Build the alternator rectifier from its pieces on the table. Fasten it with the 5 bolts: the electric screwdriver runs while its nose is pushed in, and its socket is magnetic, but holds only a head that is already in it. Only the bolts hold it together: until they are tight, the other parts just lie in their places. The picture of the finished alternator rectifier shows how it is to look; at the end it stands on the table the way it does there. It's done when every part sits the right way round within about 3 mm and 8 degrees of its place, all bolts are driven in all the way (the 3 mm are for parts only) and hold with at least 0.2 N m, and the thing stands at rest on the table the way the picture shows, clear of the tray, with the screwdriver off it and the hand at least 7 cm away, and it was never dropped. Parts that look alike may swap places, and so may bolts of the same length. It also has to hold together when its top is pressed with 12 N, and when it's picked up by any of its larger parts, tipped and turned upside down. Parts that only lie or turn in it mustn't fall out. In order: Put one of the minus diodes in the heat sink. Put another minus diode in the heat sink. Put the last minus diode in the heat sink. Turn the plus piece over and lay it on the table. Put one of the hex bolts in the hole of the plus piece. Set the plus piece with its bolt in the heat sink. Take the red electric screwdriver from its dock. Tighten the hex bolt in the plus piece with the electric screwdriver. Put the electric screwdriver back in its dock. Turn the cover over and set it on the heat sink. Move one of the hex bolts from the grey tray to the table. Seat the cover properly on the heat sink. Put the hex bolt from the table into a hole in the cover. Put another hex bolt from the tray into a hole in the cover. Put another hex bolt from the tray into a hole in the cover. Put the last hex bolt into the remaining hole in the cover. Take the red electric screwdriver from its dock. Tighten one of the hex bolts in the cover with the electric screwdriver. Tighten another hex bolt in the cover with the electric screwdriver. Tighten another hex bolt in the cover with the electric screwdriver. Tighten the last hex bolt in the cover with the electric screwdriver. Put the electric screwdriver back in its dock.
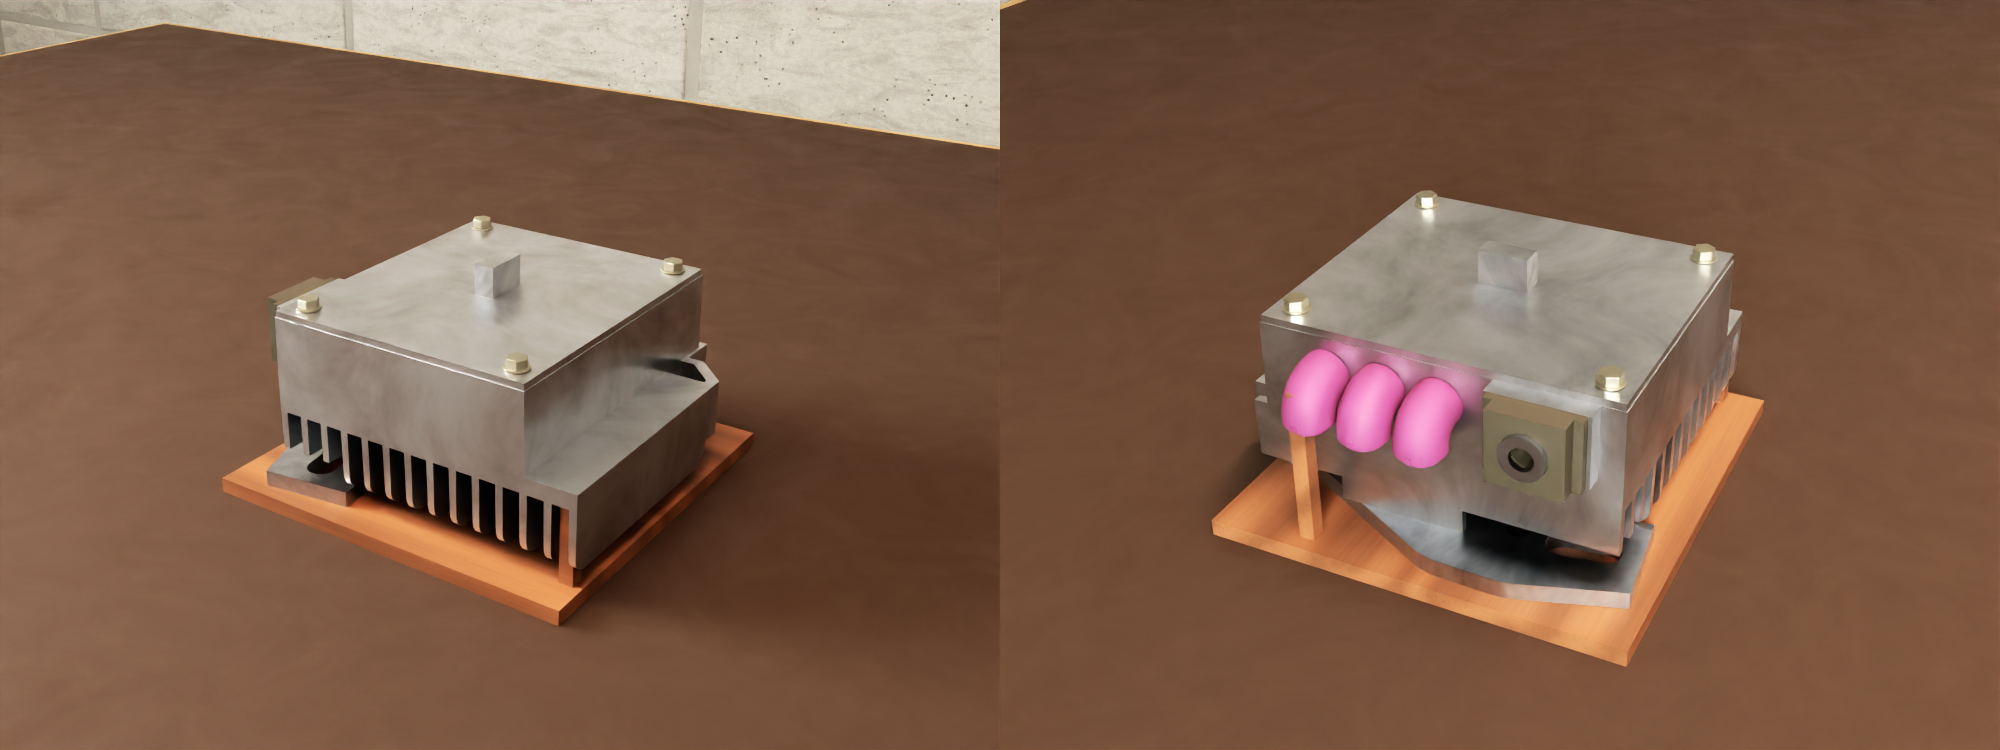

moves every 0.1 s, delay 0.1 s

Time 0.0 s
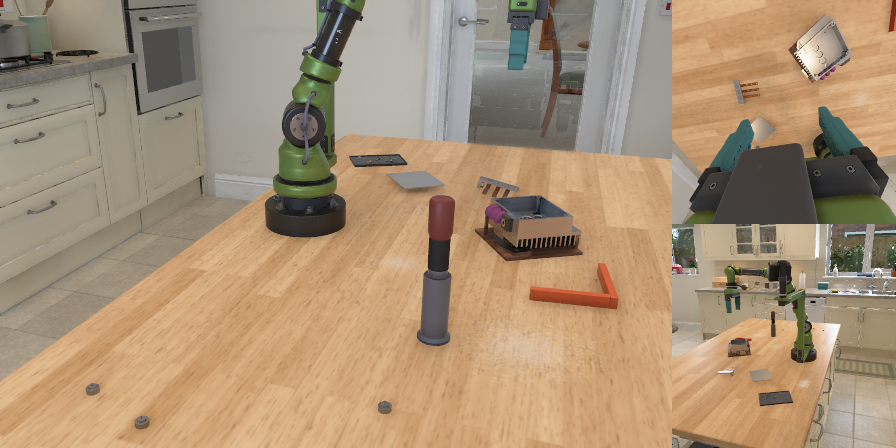C521 R592540572500600501467501406094e515494564

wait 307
R500500498
R501498492500501500500
R502496482501503500460
R502495471501504499460
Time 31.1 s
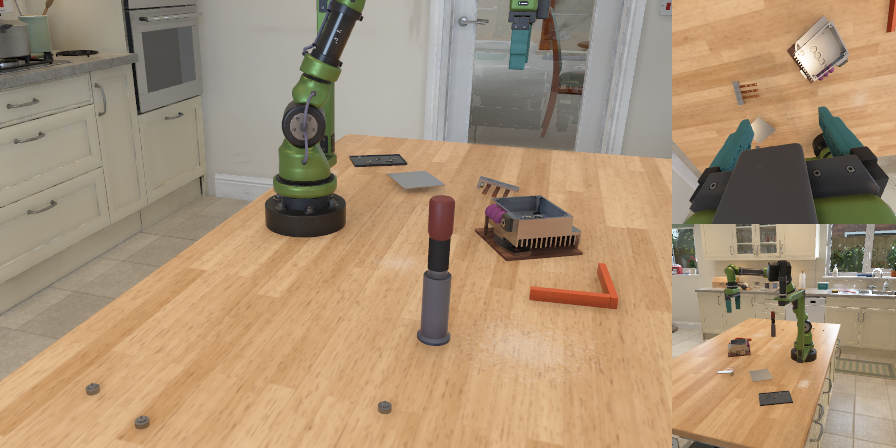C521 R592540569500600501466501406094e515494564

R502495461501505499460
R501495453501506499460
R499497449502507499460
R496500449501506498460
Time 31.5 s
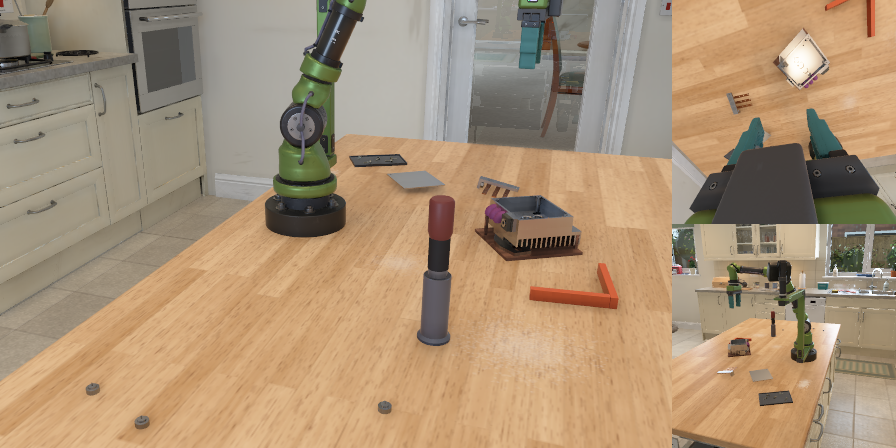C521 R592538554501600502460503408063e515494560

R495502449500506498464
R493502448501506498500
R492503446501506499500
R490504446500506499500
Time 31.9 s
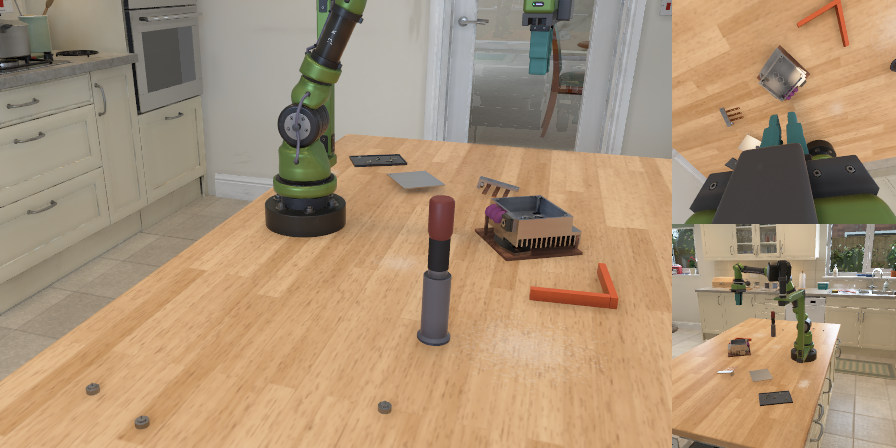C521 R589538529505600504451506413012e515495554

R488506446499506498500
R486507447499506498500
R485508449500506499500
R483509449500506498500
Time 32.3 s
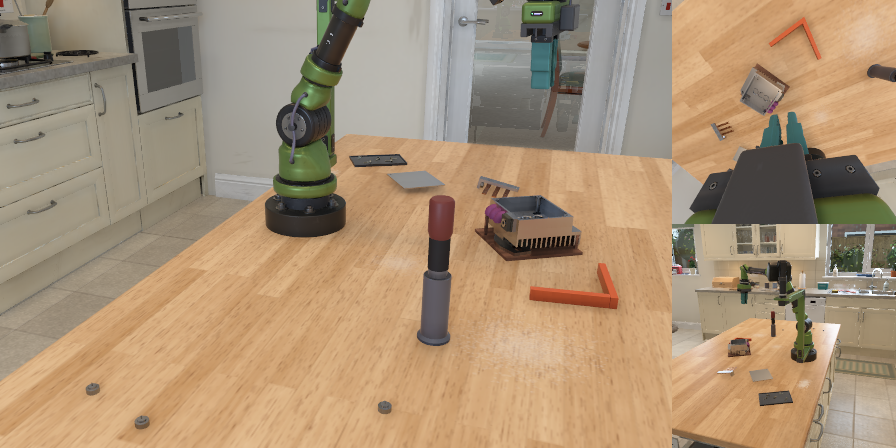C521 R584541506507600503443507418012e516496547

R482510448499506498500
R480512448499506499500
R479512450499505499500
R478512451498505498500
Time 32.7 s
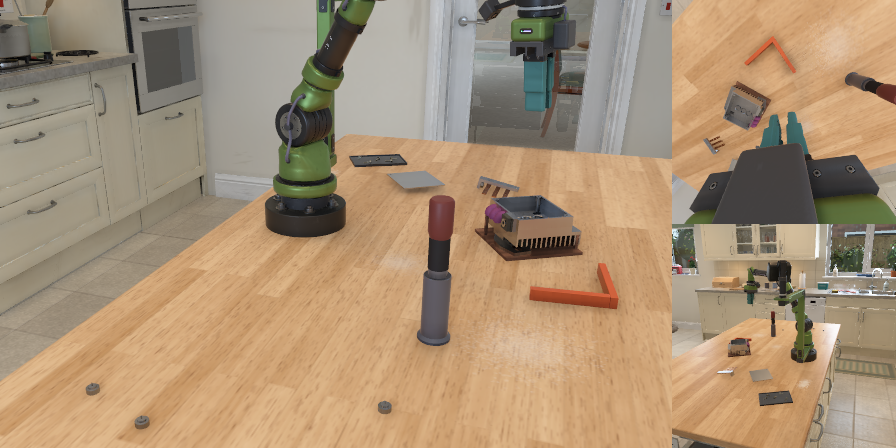C521 R575546483510599502436508423012e516499539

R478514452498506498500
R477516453498506499500
R475518455498506499500
R474519456498506499500
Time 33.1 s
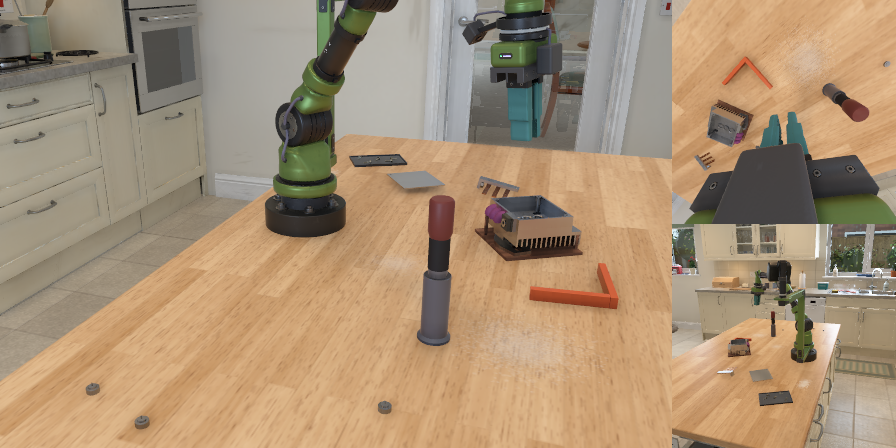C521 R565552463512599499430508429012e516503529

R473521457498506499500
R473523458498506499500
R472524460498506499500
R472525461498505499500
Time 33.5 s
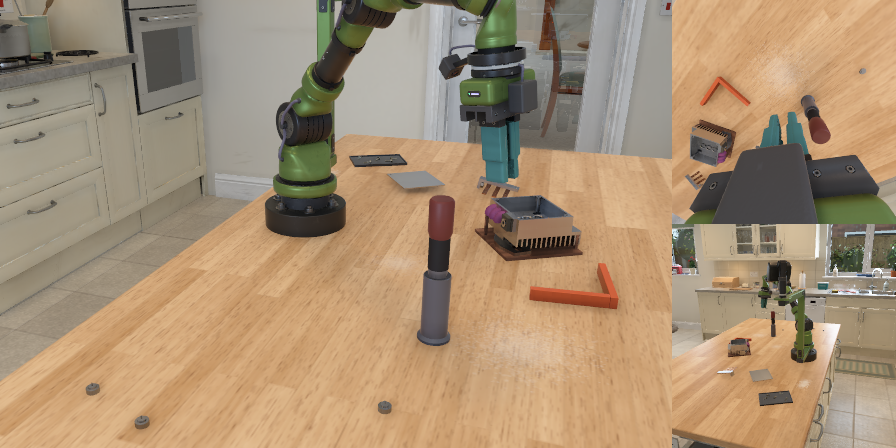C521 R553561444513599495424507435012e515508519

R472526462497505499500
R472528464497506500500
R472529465497506500500
R472530465497506500500
